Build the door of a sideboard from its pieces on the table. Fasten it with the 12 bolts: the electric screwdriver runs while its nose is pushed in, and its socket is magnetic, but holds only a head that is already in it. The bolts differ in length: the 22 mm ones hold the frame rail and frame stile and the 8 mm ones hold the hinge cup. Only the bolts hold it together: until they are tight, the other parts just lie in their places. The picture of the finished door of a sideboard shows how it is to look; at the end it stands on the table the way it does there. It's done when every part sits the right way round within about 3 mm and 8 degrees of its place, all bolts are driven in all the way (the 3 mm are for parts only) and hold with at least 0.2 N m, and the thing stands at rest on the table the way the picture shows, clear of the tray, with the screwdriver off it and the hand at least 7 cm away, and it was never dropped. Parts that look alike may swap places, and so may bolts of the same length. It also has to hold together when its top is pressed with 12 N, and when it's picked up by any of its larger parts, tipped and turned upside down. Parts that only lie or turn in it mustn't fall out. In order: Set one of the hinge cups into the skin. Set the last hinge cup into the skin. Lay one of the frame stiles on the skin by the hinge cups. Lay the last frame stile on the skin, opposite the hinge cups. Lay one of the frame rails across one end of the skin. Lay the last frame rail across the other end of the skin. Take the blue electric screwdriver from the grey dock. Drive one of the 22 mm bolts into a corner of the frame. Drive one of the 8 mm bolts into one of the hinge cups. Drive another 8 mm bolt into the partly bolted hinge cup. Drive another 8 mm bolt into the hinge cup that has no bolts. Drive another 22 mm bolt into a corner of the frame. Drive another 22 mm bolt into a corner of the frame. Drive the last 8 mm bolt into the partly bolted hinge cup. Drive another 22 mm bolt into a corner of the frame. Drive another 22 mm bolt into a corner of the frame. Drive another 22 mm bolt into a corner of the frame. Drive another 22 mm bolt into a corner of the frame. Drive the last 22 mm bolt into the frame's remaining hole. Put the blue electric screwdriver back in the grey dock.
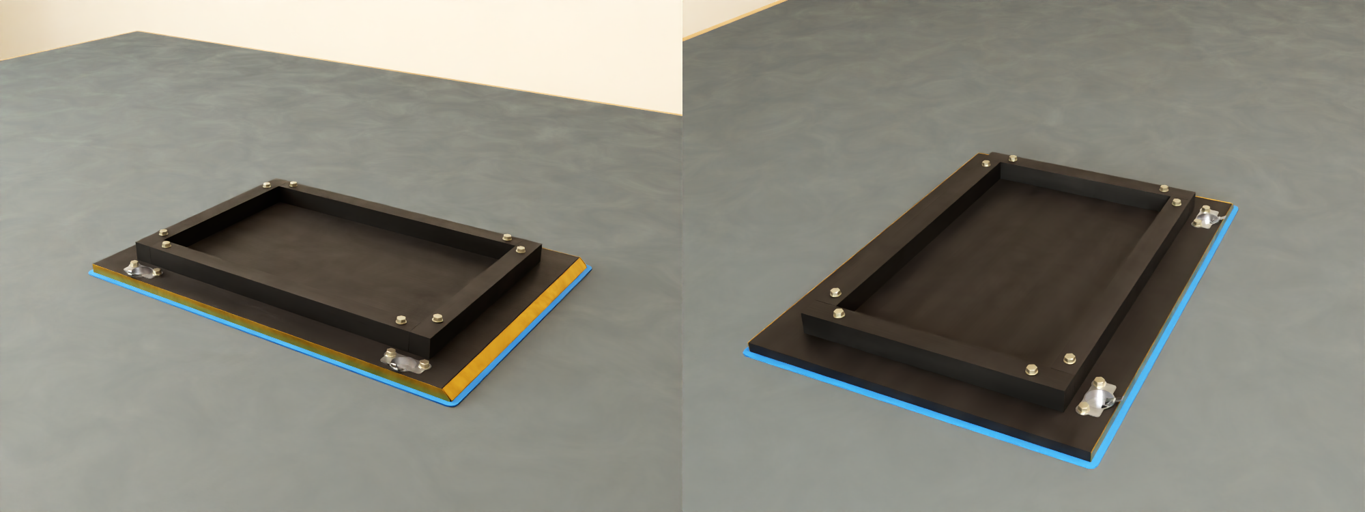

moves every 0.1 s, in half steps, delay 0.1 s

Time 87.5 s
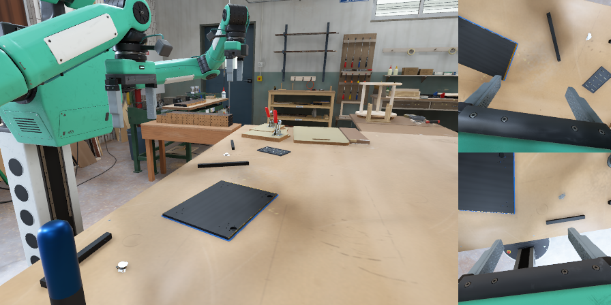C515 R444520399500600500468500405110e396505330 L502500508500600500532500595110e472485586

R498498500 L498498500
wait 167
B502507495
B507520485
B512534474
B515544467
B516548464
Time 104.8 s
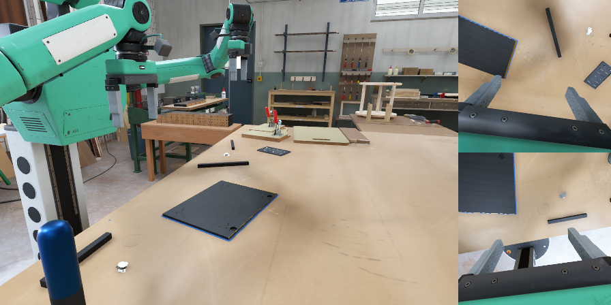C515 R445520401500600500464500407110e395505335 L508499507500600500536500593110e482485587

B515543467
B511532475
B506518486
hold
hold
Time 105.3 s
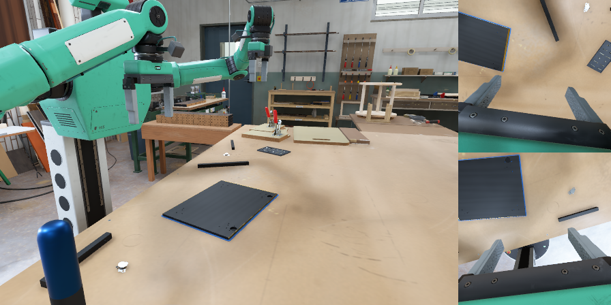C515 R451520409500600500455500411110e392505347 L524500508500600500545500589110e505485589

hold
hold
hold
hold
hold
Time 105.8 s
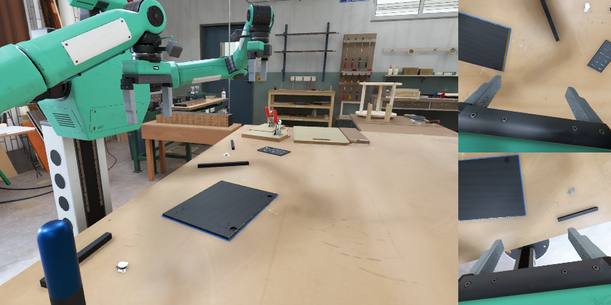C515 R450520409500600500455500411110e392505347 L524500507500600500545500589110e505485589

hold
hold
hold
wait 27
R496502499500502500500
R495508493500504500500e489496496
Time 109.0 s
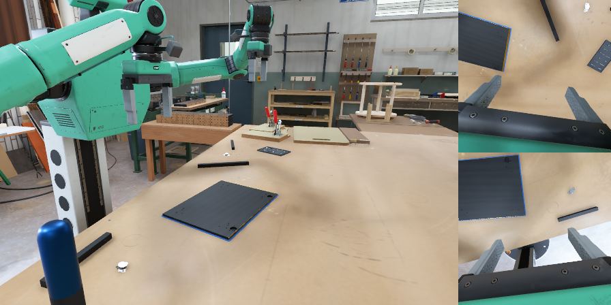C515 R450520409500600500455500411110e392505347 L523500507500600500545500589110e505485589

R495518485500510502490e476486489
R495532476500518502500e462478484
R493550466499526504489e451474482
R491564453499532504500e442472482
R491574445499536504488e442484484
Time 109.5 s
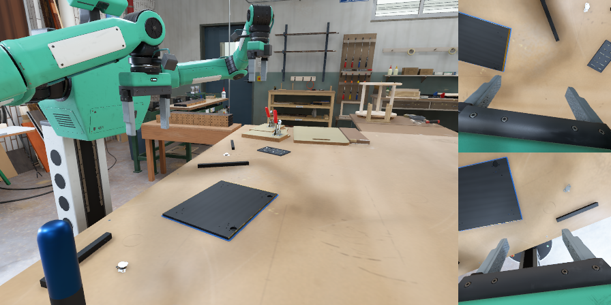C515 R449528403497600500443498418089e384500344 L524500507500600500545500589110e505485589

R487580444497538505500
R487584444497538505489
R486582446497538505500
R486578446495538505488
R486578448495538505500e472520496
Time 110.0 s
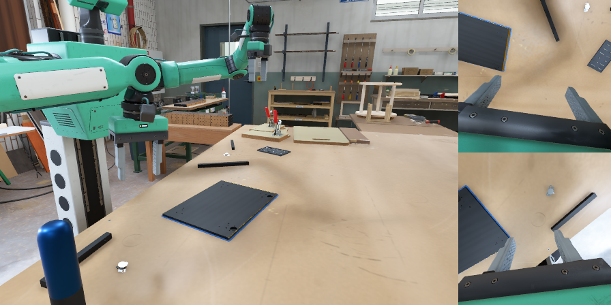C515 R446550388491600500418493444066e370503341 L523500507500600500545500589110e505485589

R486578448495538505489
R486576446493536505500
R488572449493532503493
R490562457495528503500
R494544470497522504497
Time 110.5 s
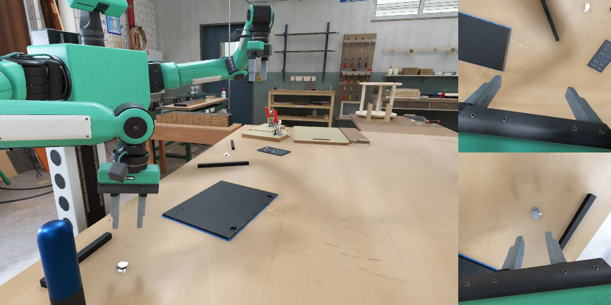C515 R442572373486599499404486476036e363509341 L523500507500600500545500589110e505485589

R495528483498514502500
R496516491498508500500
hold
hold
hold
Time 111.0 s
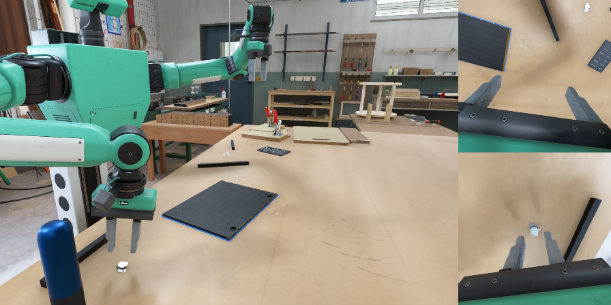C515 R441580368484599499402484488033e361511341 L523500507500600500545500589110e505485589

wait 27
R500500502500500500497
R498508502498500500507
R497518504498500500504
R497528505
R495534505
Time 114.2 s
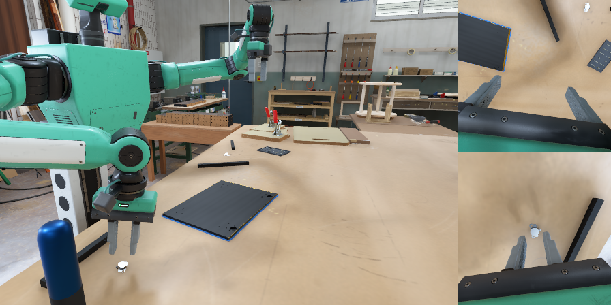C515 R441582368484599498402484488025e362512342 L523500507500600500545500589110e505485589

R495528503
R496518501
R496512501
R496510501
R498508502
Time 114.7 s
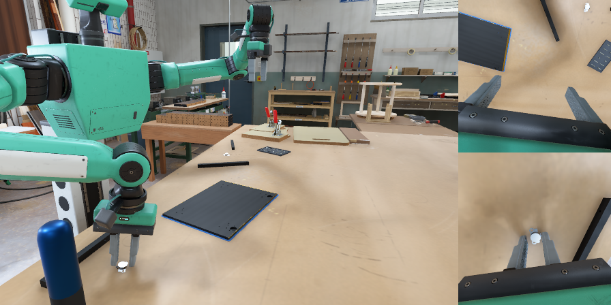C515 R440589369484599498402484488025e362515342 L523500507500600500545500589110e505485589

hold
hold
R498498502500500500475
hold
hold
